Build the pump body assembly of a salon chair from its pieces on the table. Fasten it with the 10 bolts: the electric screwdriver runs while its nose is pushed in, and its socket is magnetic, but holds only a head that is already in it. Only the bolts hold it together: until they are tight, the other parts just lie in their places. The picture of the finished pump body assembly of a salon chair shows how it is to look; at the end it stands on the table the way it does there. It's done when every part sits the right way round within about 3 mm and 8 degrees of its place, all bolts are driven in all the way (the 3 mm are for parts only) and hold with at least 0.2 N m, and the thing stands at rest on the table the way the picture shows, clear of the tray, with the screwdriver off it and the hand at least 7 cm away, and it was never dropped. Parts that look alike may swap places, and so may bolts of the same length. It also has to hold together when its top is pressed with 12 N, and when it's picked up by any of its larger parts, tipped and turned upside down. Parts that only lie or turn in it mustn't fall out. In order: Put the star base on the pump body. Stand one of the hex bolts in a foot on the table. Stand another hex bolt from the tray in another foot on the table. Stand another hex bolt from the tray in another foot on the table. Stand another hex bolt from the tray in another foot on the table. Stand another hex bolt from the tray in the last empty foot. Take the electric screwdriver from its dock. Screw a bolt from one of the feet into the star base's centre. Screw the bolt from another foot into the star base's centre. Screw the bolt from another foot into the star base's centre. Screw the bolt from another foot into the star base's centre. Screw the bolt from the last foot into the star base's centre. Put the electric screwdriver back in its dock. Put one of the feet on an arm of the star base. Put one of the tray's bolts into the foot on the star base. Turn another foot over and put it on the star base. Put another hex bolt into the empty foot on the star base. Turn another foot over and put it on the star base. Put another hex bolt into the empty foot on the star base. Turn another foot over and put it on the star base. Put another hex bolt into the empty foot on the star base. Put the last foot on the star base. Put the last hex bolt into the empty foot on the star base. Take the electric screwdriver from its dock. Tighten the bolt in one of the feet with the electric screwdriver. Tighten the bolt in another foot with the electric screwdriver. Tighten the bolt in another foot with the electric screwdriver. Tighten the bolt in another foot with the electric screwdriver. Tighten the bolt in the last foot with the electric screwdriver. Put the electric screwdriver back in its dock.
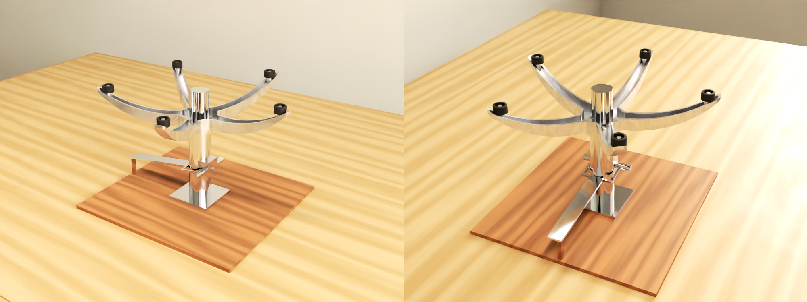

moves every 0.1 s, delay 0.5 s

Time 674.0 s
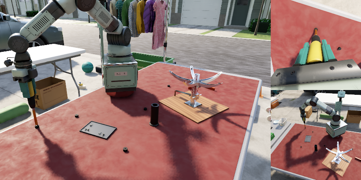C523 R382591451499600500515500599034e440488487

hold
R500501500
R500503501
R500504501
R500505501
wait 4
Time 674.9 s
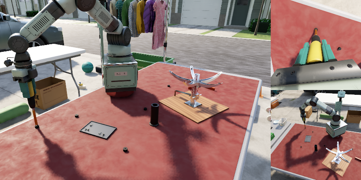C523 R382591451499600500515500599034e440488487

R501500500
R501497500
R501493500
R500489500
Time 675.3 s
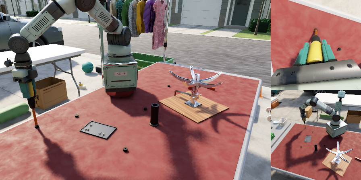C523 R381592451499600500515500599034e440488487

R501486500
R503485499
R504486499
R503488499
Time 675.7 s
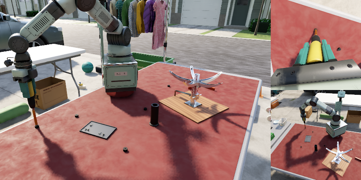C523 R381591451499600500515500599034e440488487

R502491499
R502494499
hold
R501498500
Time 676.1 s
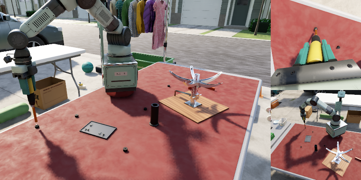C523 R382586451499600500515500599034e441485488

hold
hold
hold
hold
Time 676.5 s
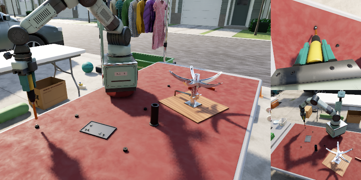C523 R383583451499600500515500599034e443483489

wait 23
R500498500
R500501499
R499506498
R500511499
R500512501
R500509501
R499506500
R500503500
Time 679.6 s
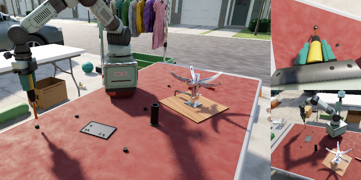C523 R383583451499600500515500599034e443483489

R500501500
hold
hold
hold
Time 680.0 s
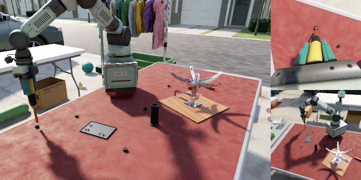C523 R383588451499600500515500599034e442485488

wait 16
R500500502
R499500504498501500500
R498501507496501500500
R498501508495500500500
R498502509494499500500
R497502509494500500500
R498503509494500500500
